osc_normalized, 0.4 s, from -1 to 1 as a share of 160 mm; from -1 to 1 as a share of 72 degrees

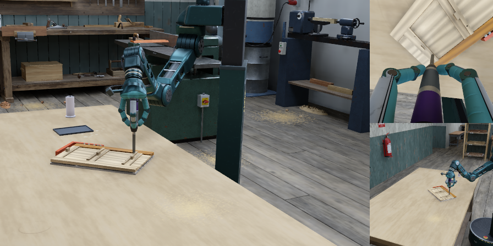R 190 554 137, -3 4 -100, 20 -98 -4, 23, tips 0 -21 151, 17 10 151, -16 9 150. Base. Camera -239 2198 593, 14 -96 -26, -99 -16 3

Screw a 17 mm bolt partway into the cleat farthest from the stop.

[-0.002, 0.019, 0.213, 0.000, 0.000, 0.000, 0.89, 0.000, 0.000, 0.000, 0.006, -0.006, 0.000, 0.000, 0.000, 0.000, 0.000, 0.000, 0.000]
